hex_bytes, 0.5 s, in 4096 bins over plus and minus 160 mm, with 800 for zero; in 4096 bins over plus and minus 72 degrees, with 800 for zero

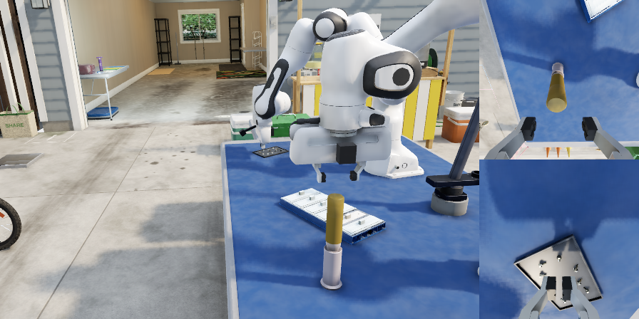R 91 519 1708, 0 100 1, -11 -1 99, 7. L 197 296 739, 0 100 1, 100 0 6, 56. Camera 1322, -1 33 95, 100 3 0

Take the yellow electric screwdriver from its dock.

8017FF800800800800E467C47E38938008008004D2
